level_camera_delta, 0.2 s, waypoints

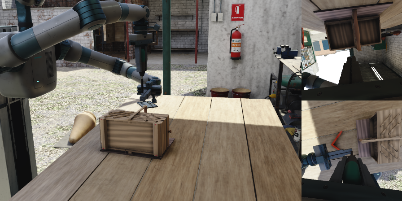R -48 244 1470, 0 100 0, -55 0 -83, 32. L -47 394 1479, -24 7 -97, 97 0 -24, 2. Base. Camera 1329, 0 26 96, 100 2 0

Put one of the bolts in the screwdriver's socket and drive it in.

R500503500500500500490 L500500500500500500498 B500500500
